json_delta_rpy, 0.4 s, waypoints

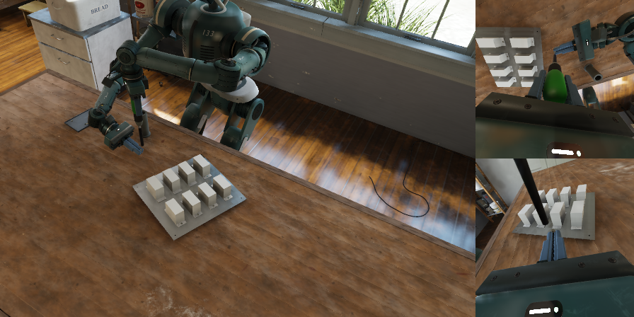R 514 78 93, -16 93 -32, 99 17 0, 2. L 503 91 286, 0 0 -100, -42 -91 0, 35. Base. Camera 1138 1023 1091, -58 -44 -68, -65 76 5

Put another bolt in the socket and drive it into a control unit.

{"right": {"position": {"x": -0.2, "y": 0.0, "z": 0.1}, "rotation": {"roll": 0.1, "pitch": 0.0, "yaw": 0.0}, "grip": 0.00}, "left": {"position": {"x": 3.6, "y": -1.0, "z": -4.8}, "grip": 0.00}, "base": {"forward": 0.0, "left": 0.1, "turn_left": 0.0}}
